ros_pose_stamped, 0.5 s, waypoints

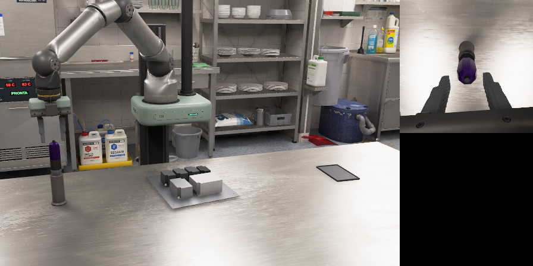R 494 -444 219, 0 0 -100, -10 99 0, 46. Base. Camera 1755 -408 595, -91 31 -29, 32 95 2
pose: {position: {x: 0.4937, y: -0.4439, z: 0.2189}, orientation: {x: 0.052, y: -0.999, z: 0.001, w: 0.001}}
gripper: {position: 0.0457}
base: {forward: 0.0000, left: 0.0000, turn_left: 0.000}

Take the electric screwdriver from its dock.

pose: {position: {x: 0.4939, y: -0.4418, z: 0.1429}, orientation: {x: 0.052, y: -0.999, z: 0.001, w: 0.000}}
